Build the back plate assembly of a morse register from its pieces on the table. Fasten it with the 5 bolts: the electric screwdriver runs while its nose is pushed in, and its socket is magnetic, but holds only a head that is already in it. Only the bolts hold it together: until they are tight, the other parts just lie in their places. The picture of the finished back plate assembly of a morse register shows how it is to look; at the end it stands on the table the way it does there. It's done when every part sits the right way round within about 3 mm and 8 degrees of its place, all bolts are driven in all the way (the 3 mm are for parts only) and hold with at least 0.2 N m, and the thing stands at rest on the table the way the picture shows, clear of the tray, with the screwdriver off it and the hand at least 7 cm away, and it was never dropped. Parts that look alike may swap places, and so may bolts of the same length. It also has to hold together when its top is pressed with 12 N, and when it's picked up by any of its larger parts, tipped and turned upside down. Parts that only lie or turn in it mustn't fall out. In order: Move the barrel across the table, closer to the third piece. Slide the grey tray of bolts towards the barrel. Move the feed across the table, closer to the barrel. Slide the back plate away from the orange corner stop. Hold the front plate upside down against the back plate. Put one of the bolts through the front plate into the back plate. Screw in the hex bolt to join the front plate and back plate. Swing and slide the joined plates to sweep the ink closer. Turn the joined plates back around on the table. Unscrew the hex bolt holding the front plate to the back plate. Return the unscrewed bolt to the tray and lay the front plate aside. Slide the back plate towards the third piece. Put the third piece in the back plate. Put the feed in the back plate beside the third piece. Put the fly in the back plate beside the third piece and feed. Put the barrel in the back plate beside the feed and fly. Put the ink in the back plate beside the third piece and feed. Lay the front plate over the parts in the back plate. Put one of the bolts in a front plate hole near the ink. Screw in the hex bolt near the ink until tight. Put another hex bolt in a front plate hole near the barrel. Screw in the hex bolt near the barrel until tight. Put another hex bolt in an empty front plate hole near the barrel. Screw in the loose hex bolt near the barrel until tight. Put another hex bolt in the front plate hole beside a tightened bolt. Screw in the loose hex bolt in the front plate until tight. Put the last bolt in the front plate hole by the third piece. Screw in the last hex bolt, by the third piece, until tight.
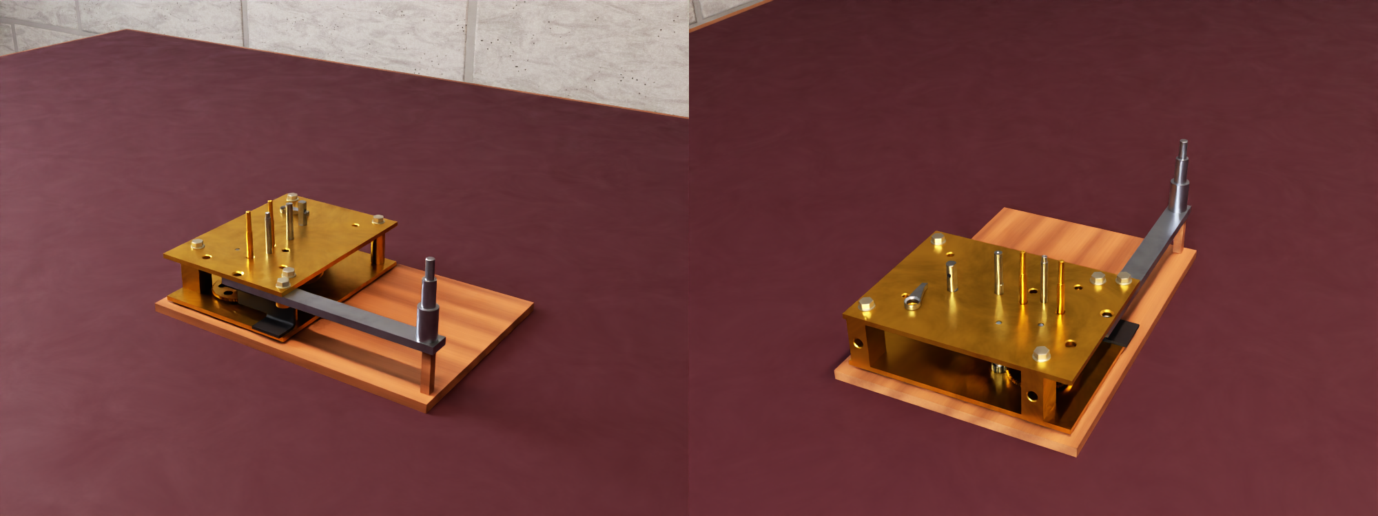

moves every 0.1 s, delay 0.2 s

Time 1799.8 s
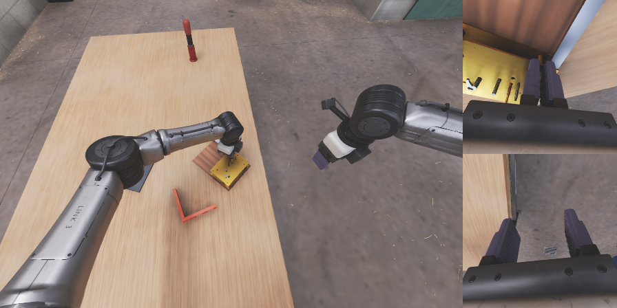C562 R563606304500600500590500543060e630553258 L496663338500600500550500586006e431593294 E502562

L500520500501519500500
L500520500501520500500
L500519500501520500500
L500519500501520500500
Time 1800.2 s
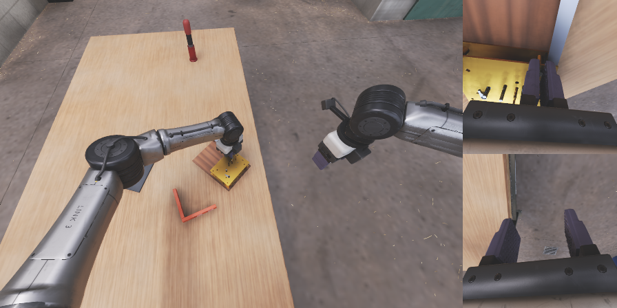C562 R563606304500600500590500543060e630553258 L495663338500600500571500571006e431593294 E502562

L501519500501520500500
L501520500501520500500
L501520499500520500500
L501520499500520500500
